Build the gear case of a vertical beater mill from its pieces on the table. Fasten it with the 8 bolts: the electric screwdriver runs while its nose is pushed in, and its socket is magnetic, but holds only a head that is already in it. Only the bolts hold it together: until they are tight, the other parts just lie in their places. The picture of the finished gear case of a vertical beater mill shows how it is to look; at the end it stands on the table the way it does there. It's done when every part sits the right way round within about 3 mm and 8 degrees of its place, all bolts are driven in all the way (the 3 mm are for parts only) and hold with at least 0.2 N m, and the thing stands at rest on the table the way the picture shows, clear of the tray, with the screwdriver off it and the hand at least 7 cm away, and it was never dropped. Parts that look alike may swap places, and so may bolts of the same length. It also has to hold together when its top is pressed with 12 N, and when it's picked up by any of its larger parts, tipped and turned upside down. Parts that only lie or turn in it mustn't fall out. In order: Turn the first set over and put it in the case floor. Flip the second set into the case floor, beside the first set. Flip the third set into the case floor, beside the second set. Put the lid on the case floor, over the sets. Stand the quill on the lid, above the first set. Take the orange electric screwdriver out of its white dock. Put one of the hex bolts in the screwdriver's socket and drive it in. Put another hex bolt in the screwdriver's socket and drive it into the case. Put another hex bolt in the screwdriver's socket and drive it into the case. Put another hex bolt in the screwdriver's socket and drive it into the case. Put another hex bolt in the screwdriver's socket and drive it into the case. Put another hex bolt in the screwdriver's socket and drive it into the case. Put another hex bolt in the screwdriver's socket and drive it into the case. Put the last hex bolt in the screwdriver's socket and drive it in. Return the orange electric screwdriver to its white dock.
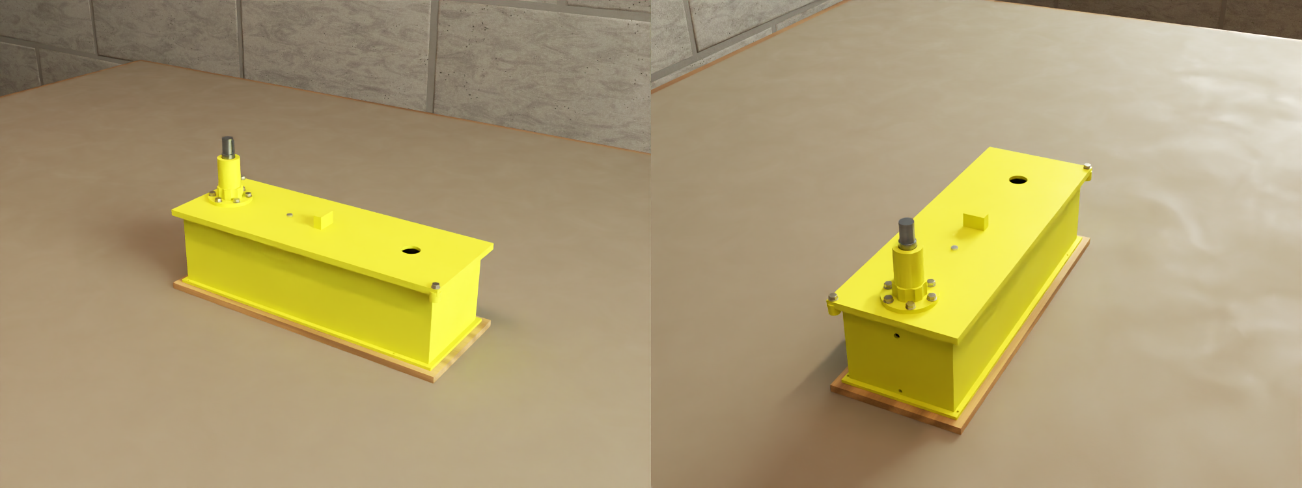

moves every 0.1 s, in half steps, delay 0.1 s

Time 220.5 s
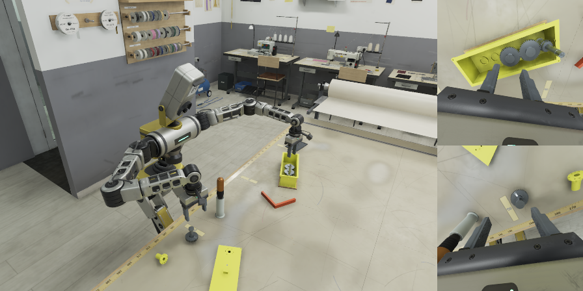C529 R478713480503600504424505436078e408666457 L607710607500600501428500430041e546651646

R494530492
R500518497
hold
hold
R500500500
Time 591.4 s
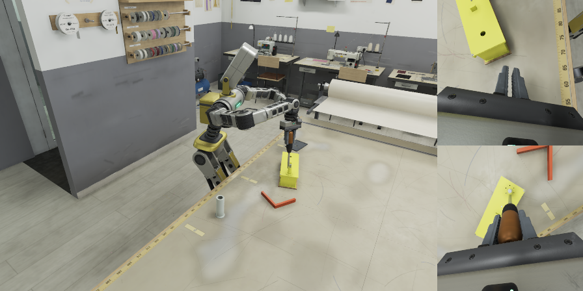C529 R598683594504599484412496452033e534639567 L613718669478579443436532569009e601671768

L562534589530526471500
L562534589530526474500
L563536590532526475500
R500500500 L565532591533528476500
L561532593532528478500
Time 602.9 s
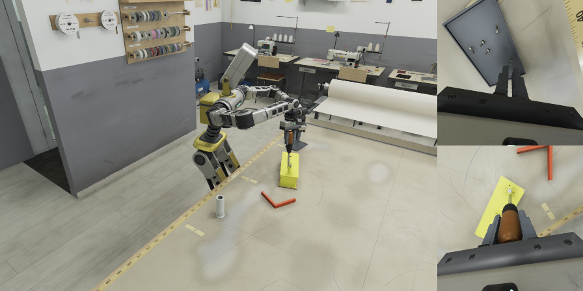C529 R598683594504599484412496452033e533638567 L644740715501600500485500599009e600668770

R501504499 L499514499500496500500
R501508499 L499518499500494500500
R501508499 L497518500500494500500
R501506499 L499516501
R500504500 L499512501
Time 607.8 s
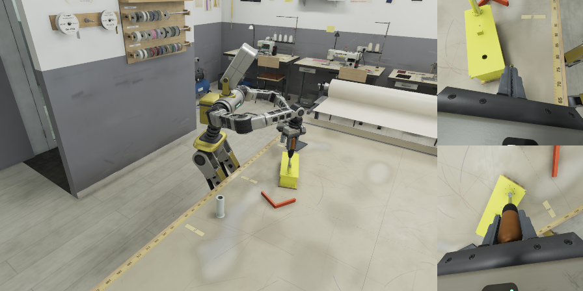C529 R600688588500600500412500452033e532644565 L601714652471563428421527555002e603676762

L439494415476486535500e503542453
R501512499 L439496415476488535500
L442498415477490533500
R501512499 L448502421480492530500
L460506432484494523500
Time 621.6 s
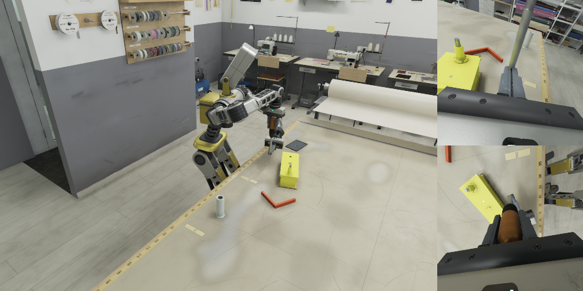C529 R576671615500600501410500544033e524629566 L576712614464521409407501537001e600698736

R499498501500392500500
R500498503500406500500
R500498503501428501500e508506500
R501498501501456501500
hold
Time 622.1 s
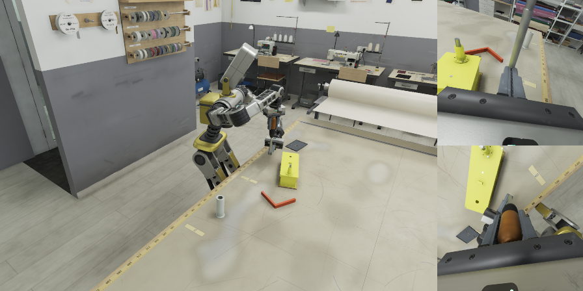C529 R577671615500600500411500455033e527633566 L577712614464521409407501537002e600698737

hold
hold
R499498501
hold
hold
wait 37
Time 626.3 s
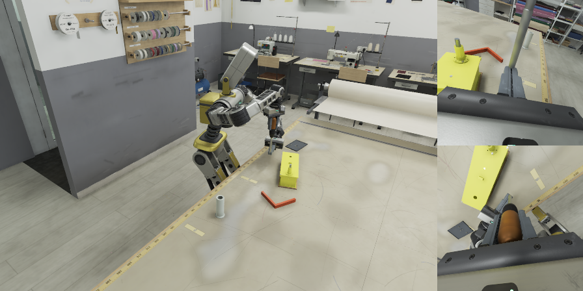C529 R577671615500600500412500452033e527633566 L576712614464521409407501537001e600698737

hold
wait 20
L500502500500500500514
L500502500500500500506
L500500503500500500494
R500494497 L503498511
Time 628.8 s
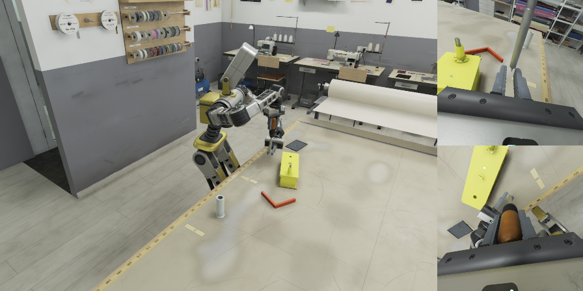C529 R577671615499600501412500452033e527633566 L576712614464521409407501537005e600698737

R503488494 L508498521501500501500
R511484483 L515496534509498505500
R522484468 L525494546516494512500
R534488449 L534496557528490523500
R545494435501500501500 L537500563541486533503
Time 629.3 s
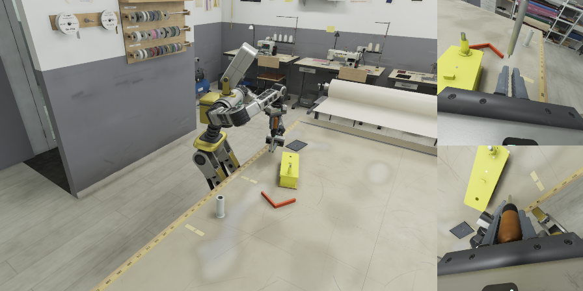C529 R579669611499600501412500452033e526633566 L580711622465525410406494535008e601694743

R550500424 L540500568548482537503
R554502419503500500500 L543504571554476539500
R556500421 L543504574554472539497
R556500423 L545504572554468539500
R553508426503500500500 L545506572552464538503e499428530
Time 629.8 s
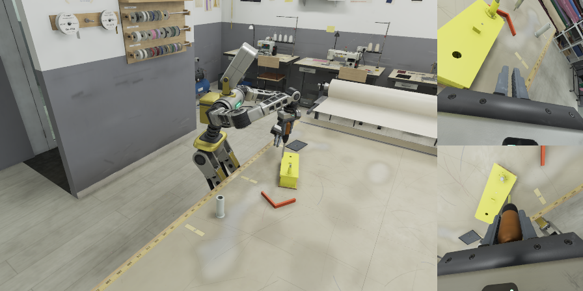C529 R594669589498600503412500452033e531637566 L592712642469553421413450500006e606669758

R547520429507498501500e527506515 L545510572551460534500
R534534441510500504500 L544516569550456531500
R521544460513500504500 L543522568550454528500
R512548476511500502500 L543528568550452525500
R505544489510500501500 L544532569547448523500
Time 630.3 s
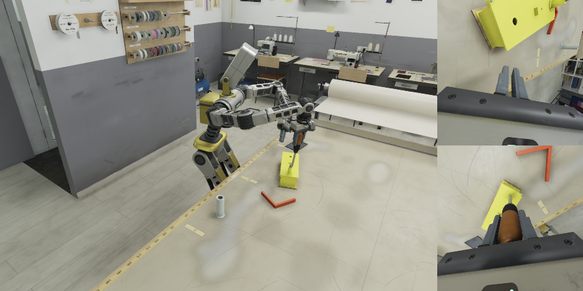C529 R604677574495599512412502452033e537641569 L604716661477578441443440443008e604655763

R500532497507500501500 L543534571546444518500
R499520501504500501500 L540536571546442516500
R499508501 L540536571543442513500
L542536572541440509500
L543534574541438506500
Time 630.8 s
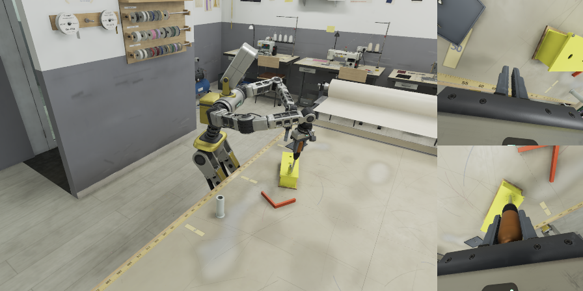C529 R604684573494598517412503452033e536644568 L614725679487593465487463408008e603650764

L545532572540438502500
L543532565535440498500
L539534558530446495500e504506493
L528534546522458494500
L518534533515472495500
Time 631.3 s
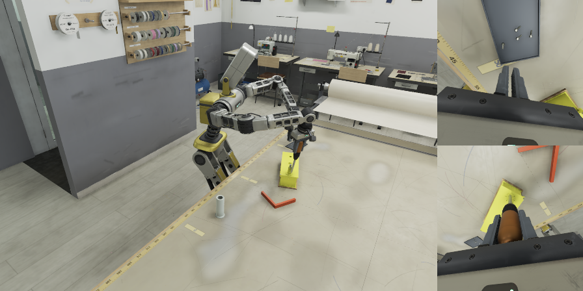C529 R604684573494598516412503452033e536644568 L626735699498600495545496411008e604649763

L509528517508486497500
L503520506
L500510500
L499504499500500500500
hold
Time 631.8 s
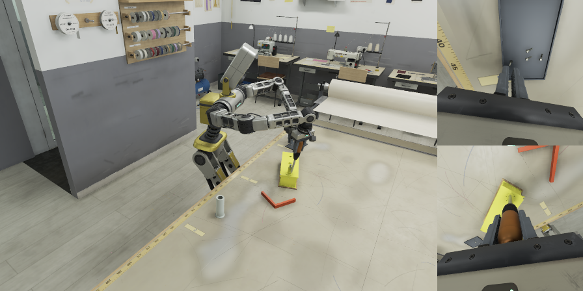C529 R604684573494598516412503452033e536644568 L628740702500600500553500415008e605651761

hold
hold
hold
hold
hold
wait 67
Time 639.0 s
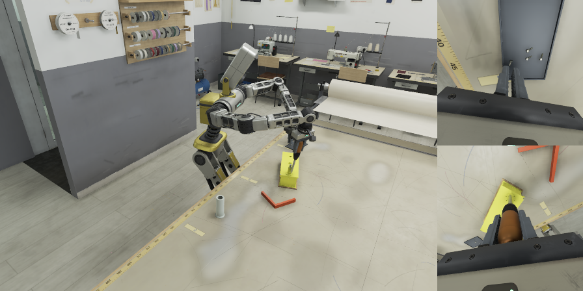C529 R604684573494598516412503452033e536644568 L628740702500600500553500415008e605651761

hold
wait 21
R500500500 L503502503500502500500
R500502500 L506506505500506500500e499510507
R499504501 L507512507500508500503
R500506503 L507516507500510500500
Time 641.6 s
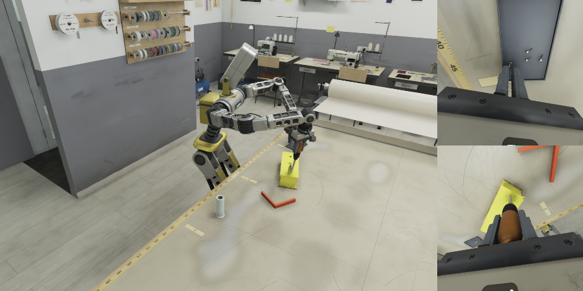C529 R604684573494598516412503452033e536644567 L629741702500600500550500414008e605653762

R500508503 L504516504500508500500
R500506500 L501514501
R499504499 L500510500
L500506500
R500504497 L500502500500500500503
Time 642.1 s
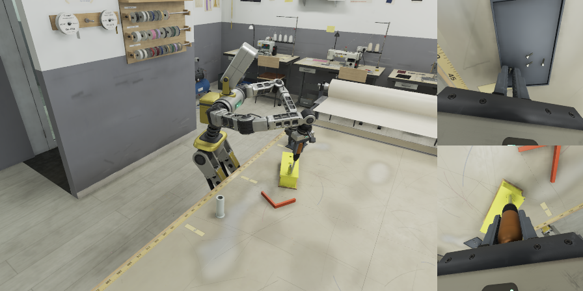C529 R604686574495598517412503452033e536645567 L629745703500600500547500412011e605654761

R501504496
L500502500500500500495
R499498501499500499500
R499496507491500497500
R495494514487500496500
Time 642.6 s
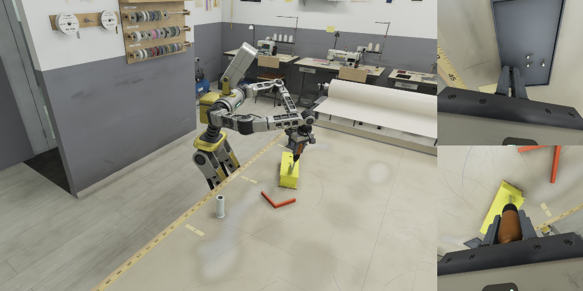C529 R604687573494598516412503452033e536645567 L629745703500600500547500412006e605654761

R493496519486500495500 L500500497
R494498521484500496500 L501498496
R495500520486500498500 L504498490
R496500516490500496500 L505498489
R497500509494500497500 L504500490
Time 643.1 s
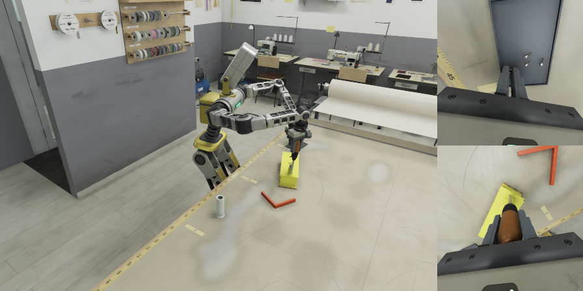C529 R602687579499600503412500452033e533644565 L630744702500600500547500412006e606654760

R499498504 L503502494
L501502499500500500504
hold
L500500500
hold
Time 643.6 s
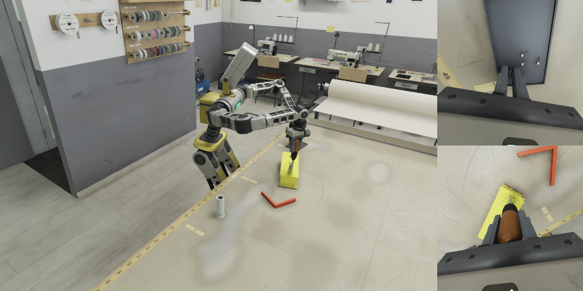C529 R602687579499600501412500452033e532643565 L630745701500600500547500412010e606654759

hold
L501498501
L500494500
L496484499
L490480496500500500503
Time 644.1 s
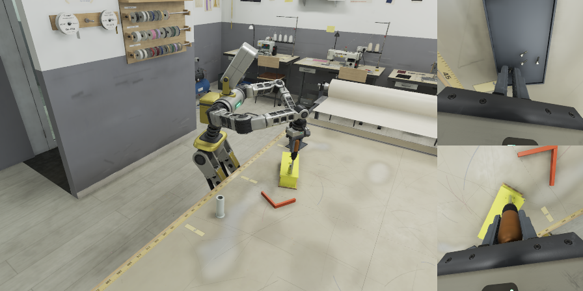C529 R602687579499600501412500452033e532643565 L630743700500600500547500412010e606654759

L489478495
L491484495500500500496
hold
hold
hold
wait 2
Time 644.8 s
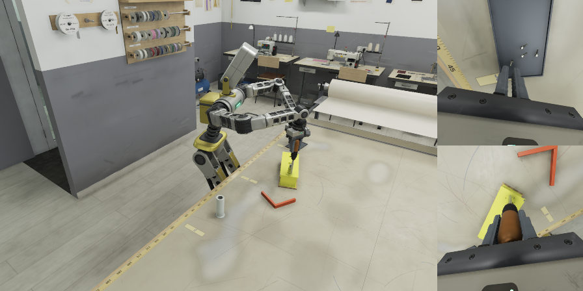C529 R602687579499600501412500452033e532643565 L629740700500600500547500412009e606652760

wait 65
R500500500 L500506500
R500504500 L500512500
R499506501 L500518500
R499510501 L501520499
R501514501 L501518499
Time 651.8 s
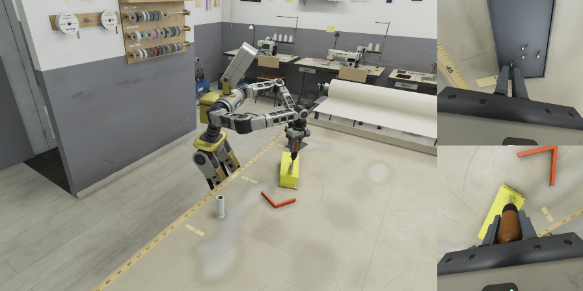C529 R602687579499600501412500452033e532644565 L628742700500600500547500412009e606653759

R501514501 L500514500
R501512501 L500508500
L501506499
hold
hold
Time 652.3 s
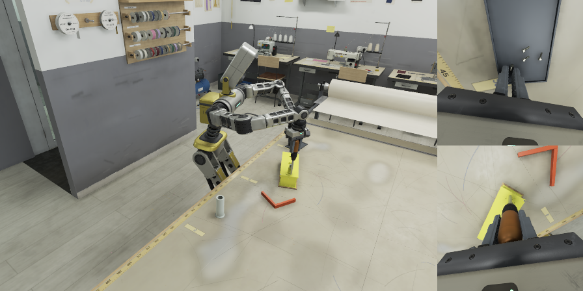C529 R602688580499600500412500452033e533644565 L629746699500600500547500412009e606655758

L500502500500500500503
L500502500500500500503
L500502500500500500496
hold
L500502500500500500495
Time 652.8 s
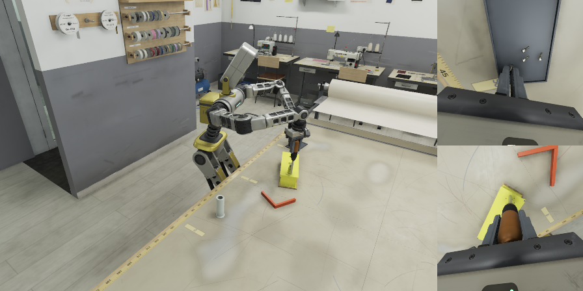C529 R602688580499600500412500452033e533644565 L629746699500600500547500412005e606655758

R500510500
hold
R500512500
hold
hold
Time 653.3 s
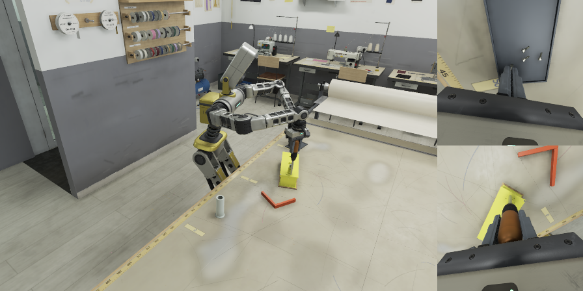C529 R602688580499600501412500452033e532644565 L629746699500600500547500412002e606655758

hold
hold
R500512500
hold
hold
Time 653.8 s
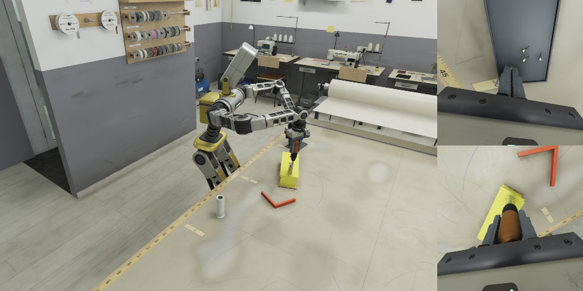C529 R602688580500600501412500452033e532644565 L629746699500600500547500412002e606655758

hold
hold
hold
R500512500
hold
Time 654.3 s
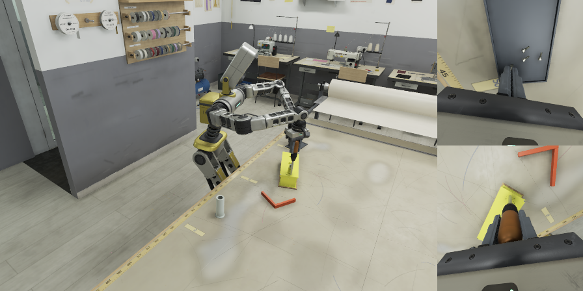C529 R602688580500600501412500452033e532644565 L629746699500600500547500412002e606655758

R500510500
hold
hold
hold
hold
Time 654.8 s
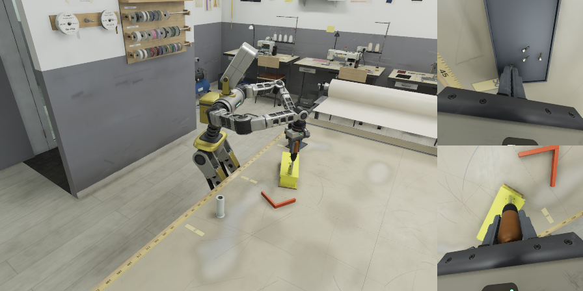C529 R602689580500600501413500451033e532644565 L629746699500600500547500412002e606655758

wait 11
L500500500
R500506500 L499492499499502501500
R500500500 L497482494496506502500
R500490500 L491468480492516503500
R500478500 L482458467485530505500
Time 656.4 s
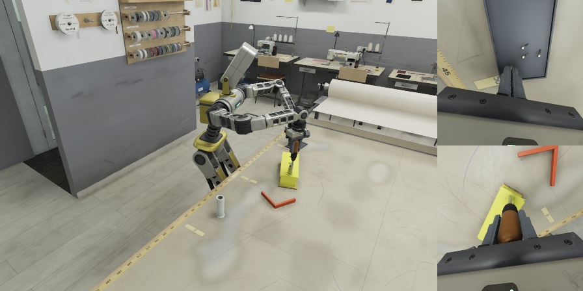C529 R602688579499600501412500452033e532644565 L628743699499600498544499410002e606655759

R500456497 L470454450476544505500
R499440499 L461452436466556504500
R494434503 L457452429460564501500
R485438516 L454452426458566498500
R473450538 L453452425456564494500
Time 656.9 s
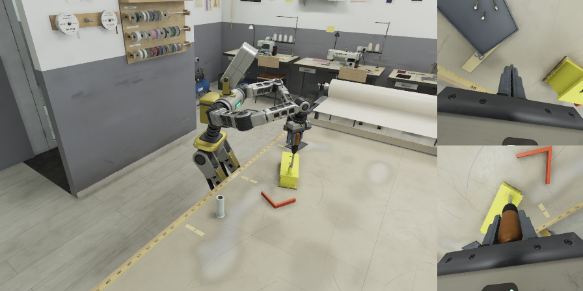C529 R601675580499600501412500452033e533640567 L619730683490596473498473404002e604654763

R462464555e479474499 L453452425454562490500e500510500
R451476567e470466499 L453450425453560486500
R444482574 L451450424450560480500
R443486578500500500500 L450458425448556476500
R447490577 L450468425448552473500
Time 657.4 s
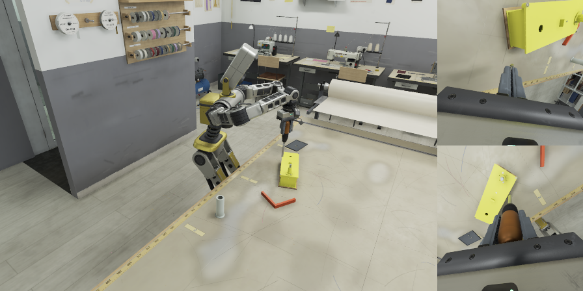C529 R589667596500600501412500452033e527633566 L606717662478580444444443440002e605658763

R453496571 L450480422445550470500
R458500559e494486503 L448488421445546468500
R472502542 L447490420444542463500
R485502524 L448490418442538462500
R495502511 L449492417442532459500
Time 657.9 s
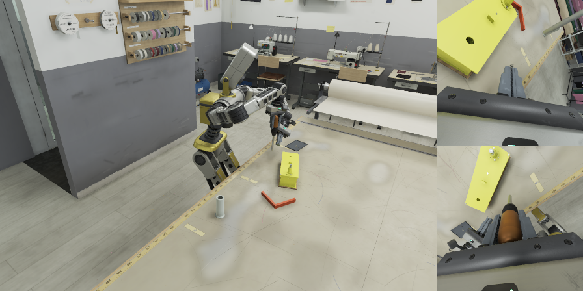C529 R578667611500600501412500452033e524630566 L591712641469554422413451501002e606670756

L450494419444528458500
L453498425445522459500
R500500500 L458504433454518465500
L467508444467510474500
L476506455478506482500
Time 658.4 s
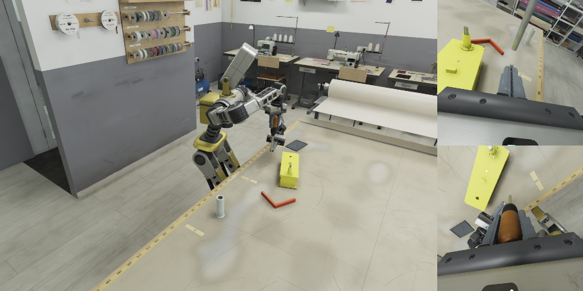C529 R578668612499600501412500452033e525630566 L579711619464524410407495536002e601696741

L486504471
L494502483497500497500
hold
L499500499
hold
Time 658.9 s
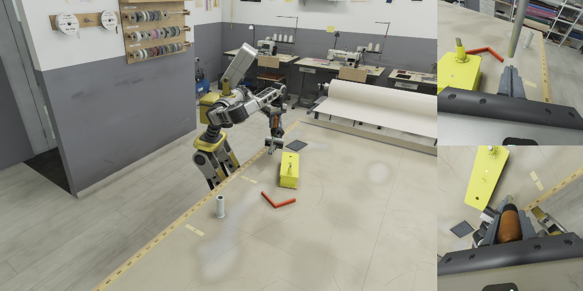C529 R578668612499600501412500452033e525630566 L577712615464521409407501537002e600699737

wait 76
R499502504
R496506507
R495508509
R495510509500504500500
R497508506499514501500
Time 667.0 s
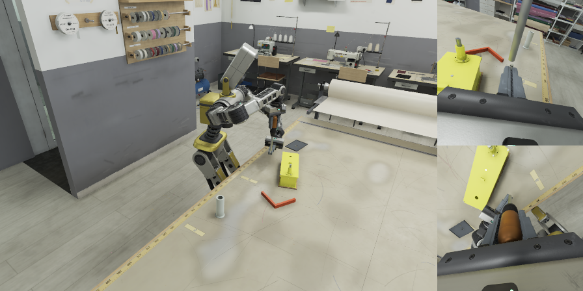C529 R577669613499600501412500452033e525630566 L577712615464521409407501537002e600699737

R500506503499534501500
R500502500500568500500
R500500500500594500500e489482503
R500500500500608500500
R500500500500612500500
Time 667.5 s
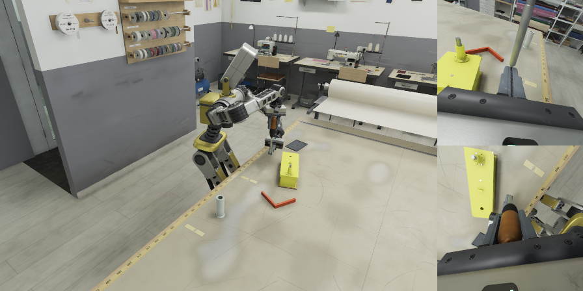C529 R577671614499600501400499497033e524629567 L577712615464521409407501537002e600699737

R499500501500614500500e487478507
R499500501500614500500
R499498501500614500500
R499498501500612500500e490476510
R499498501500606500500 L499500501
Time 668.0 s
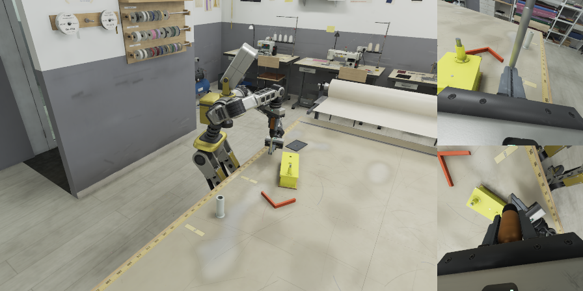C529 R577671615500600501448499585033e521624568 L577712615464521409407501537002e600699737

R499498501499582501500
R500498500499520501500 L500500500
R501498499499458499500
R500500500500416500500e505514494
R500500500500394500500
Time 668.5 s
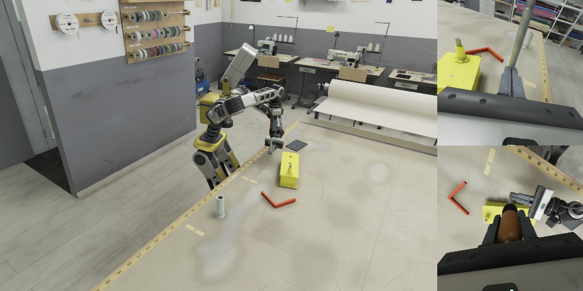C529 R577671615501600501485499599033e520621569 L577712615464521409407501537001e600698737

R500498500500386500500
R500498497500386500500e508520491
R500500497500388500500
R500500500500386500500
R500500500500386500500e510518495
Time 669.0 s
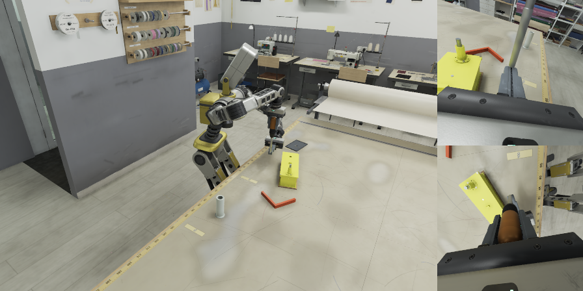C529 R576671614500600501408500539033e523627567 L577712615464521409407501537002e600698737

R500498500500392500500
R500498500500412500500
R503500500500438500500
R503500500500470500500
R500498500500490500500
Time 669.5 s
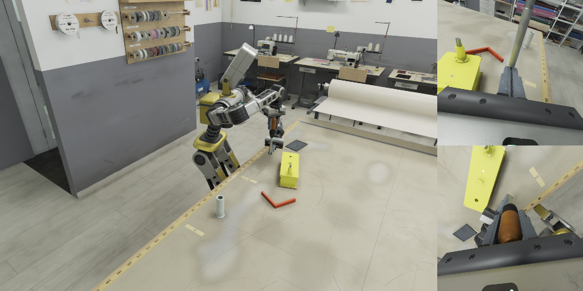C529 R577671614499600501412500453033e526632566 L577712615464521409407501537001e600698737

hold
hold
R500500500500502500500
hold
hold
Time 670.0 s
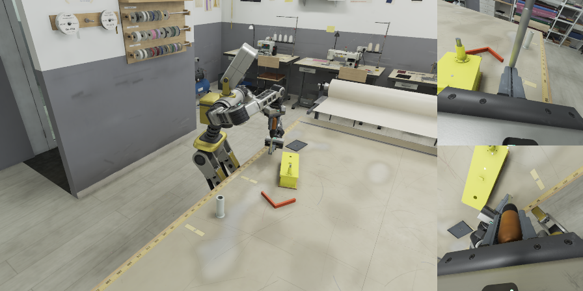C529 R577671614499600501412500452033e525632566 L577712615464521409407501537001e600699737

hold
hold
hold
hold
hold
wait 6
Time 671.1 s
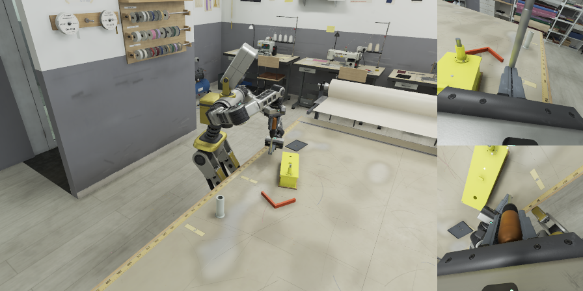C529 R577671614499600501412500452033e525632566 L577712615464521409407501537001e600698737

hold
hold
hold
hold
hold
hold
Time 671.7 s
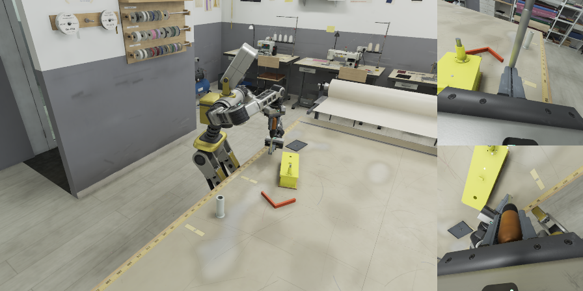C529 R577671614499600501412500452033e525632566 L577712615464521409407501537001e600698737

hold
hold
hold
hold
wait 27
L500500500500500500514
